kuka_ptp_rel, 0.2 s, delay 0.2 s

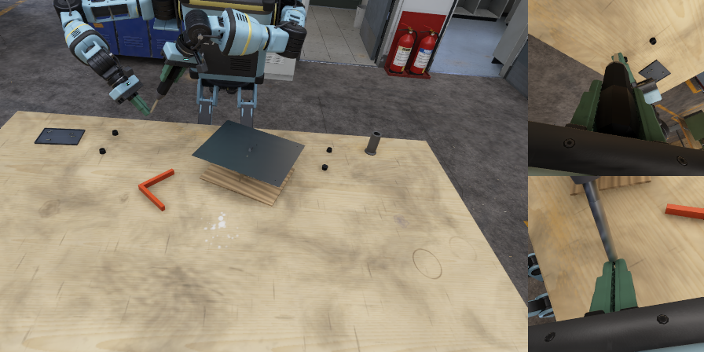R joints 96 77 -88 117 -68 42 -49, 447 -258 143, 21 67 -71, 95 -31 0, 2. L joints 118 -1 -80 71 107 -76 105, 479 -161 296, -16 -48 -86, 58 -75 31, 33. Torso joints 424. Base. Camera 1556 76 837, -75 7 -65, 2 100 10

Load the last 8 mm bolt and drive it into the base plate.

R: PTP_REL {A1 0.04, A2 0.08, A3 0.03, A4 0.08, A5 0.02, A6 0.05, A7 0.03}
R: GRIP(16.7)
L: PTP_REL {A1 0.01, A2 0.08, A3 0.01, A4 0.11, A5 0.01, A6 -0.01, A7 0.03}
L: GRIP(0.0)
